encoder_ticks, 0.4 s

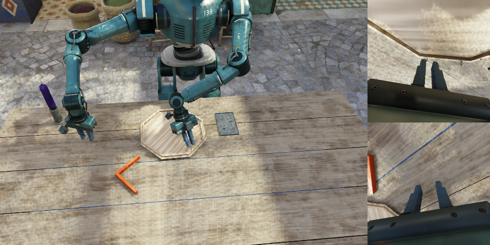R joints 82 65 -97 71 -88 76 26, 487 -493 112, 0 0 -100, -35 -94 0, 30. L joints 79 -8 -112 68 -123 79 -60, 514 -50 51, 45 25 -85, -53 85 -3, 13. Torso joints 397. Base. Camera 1289 -153 1064, -66 6 -75, 9 100 0
2985,2793,950,2858,1042,2917,2343,30,2947,1953,769,2823,646,2948,1371,13,397,0,0,2048

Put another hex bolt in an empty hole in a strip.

2985,2793,950,2858,1042,2917,2343,30,2952,2208,848,3120,671,2867,1508,24,397,0,0,2048
